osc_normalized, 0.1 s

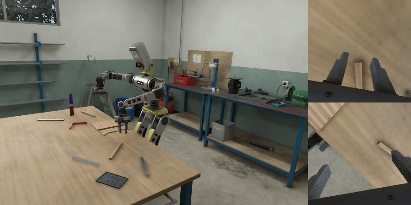R 400 -260 182, 0 0 -100, 88 -47 0, 110. L 466 327 72, 9 22 -97, -51 85 14, 40. Base. Camera 1198 1711 708, -57 -78 -25, -81 59 3

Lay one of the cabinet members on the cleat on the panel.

[0.000, 0.000, 0.000, 0.000, 0.000, 0.000, -1.00, 0.021, 0.141, -0.001, 0.027, -0.031, 0.074, 0.27, 0.000, 0.000, 0.000]
